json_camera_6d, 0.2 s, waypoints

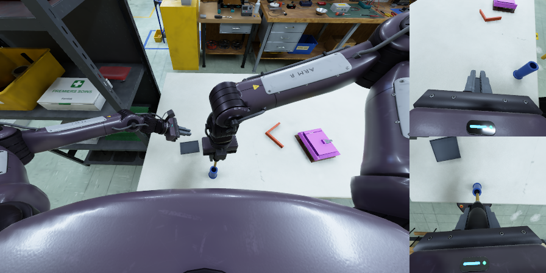R 48 82 531, 0 55 83, 100 -8 5, 34. L -85 -21 702, 73 15 66, 26 84 -48, 10. Base. Head 0 60. Camera 758, 0 -50 -87
{"right": {"position": [0.048, 0.082, 0.531], "rotation": [-0.092, -0.831, 0.549, 0.996, -0.077, 0.050], "gripper": 0.034}, "left": {"position": [-0.085, -0.021, 0.702], "rotation": [0.629, -0.524, -0.574, 0.259, 0.838, -0.481], "gripper": 0.010}, "base": [0.000, 0.000, 0.000], "head": [0.000, 1.048]}

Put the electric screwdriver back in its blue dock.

{"right": {"position": [0.047, 0.087, 0.537], "rotation": [-0.100, -0.829, 0.550, 0.995, -0.085, 0.053], "gripper": 0.000}, "left": {"position": [-0.085, -0.021, 0.702], "rotation": [0.629, -0.525, -0.574, 0.259, 0.837, -0.482], "gripper": 0.010}, "base": [0.000, 0.000, 0.000], "head": [0.000, 1.049]}
